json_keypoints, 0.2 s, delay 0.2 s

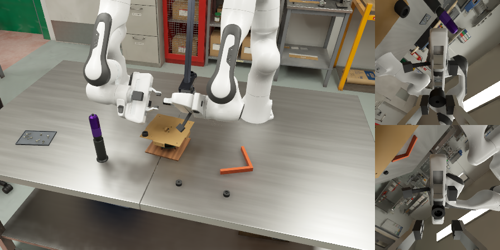R 400 -24 999, -1 100 0, -71 0 71, 42. L 398 24 999, -1 -100 0, 71 -1 70, 24. Camera 1357 329 1653, -77 -19 -61, -24 97 1
{"right": {"points": [400.7, -143.9, 999.7, 421.9, -23.9, 977.5, 378.3, -24.0, 1021.2]}, "left": {"points": [399.2, 143.6, 1000.0, 414.0, 23.4, 1014.9, 382.9, 23.8, 984.0]}}

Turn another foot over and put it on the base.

{"right": {"points": [400.7, -144.1, 999.6, 421.9, -24.0, 977.6, 378.3, -24.2, 1021.2]}, "left": {"points": [399.1, 142.1, 999.0, 406.1, 22.0, 1005.9, 391.7, 22.1, 991.6]}}
